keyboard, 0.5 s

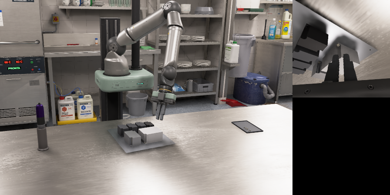R 73 507 1358, -19 88 -43, 91 0 -41, 8. Base. Camera 595, 0 29 96, 100 -2 0

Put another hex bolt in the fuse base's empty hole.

> d22 r21 s43 i22 q2 l10 z24
